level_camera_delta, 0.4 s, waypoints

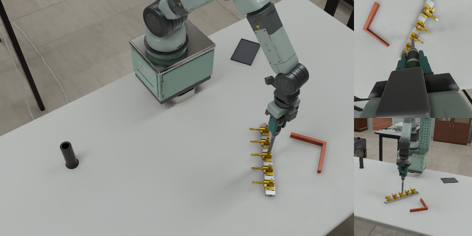R 323 1071 799, 0 100 0, -82 0 -57, 31. Camera 1276, 0 79 61, 100 0 0

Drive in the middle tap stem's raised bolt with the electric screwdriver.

R499505500500500500491
